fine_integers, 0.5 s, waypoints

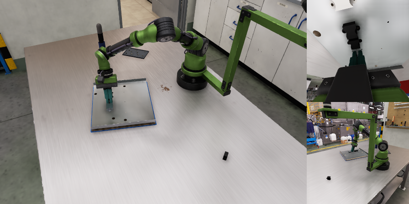R 466 -10 31, 9 32 -94, -95 30 1, 5. Camera 634 802 752, -33 -66 -67, -90 44 0
46626,-956,3062,-16888,23024,2972,520

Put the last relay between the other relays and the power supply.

46608,-958,3559,-16891,23032,2965,1581
